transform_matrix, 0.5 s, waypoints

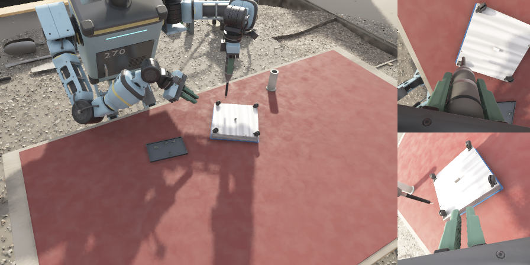R 497 140 147, 32 69 -65, 63 -66 -40, 10. L 465 316 219, 1 -4 -100, 88 -47 2, 36. Base. Camera 1362 -310 909, -63 34 -70, 47 88 1
right matrix: 0.705 0.635 0.315 0.497 0.288 -0.663 0.691 0.140 0.648 -0.397 -0.650 0.147; gripper: 0.010
left matrix: 0.466 0.885 0.006 0.465 0.885 -0.465 -0.035 0.316 -0.028 0.022 -0.999 0.219; gripper: 0.036
base: 0.000 0.000 0.000

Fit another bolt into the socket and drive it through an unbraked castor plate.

right matrix: 0.968 0.015 0.250 0.507 -0.126 -0.835 0.536 0.082 0.217 -0.551 -0.806 0.143
left matrix: 0.465 0.885 0.003 0.463 0.885 -0.465 0.005 0.317 0.006 0.000 -1.000 0.192; gripper: 0.001
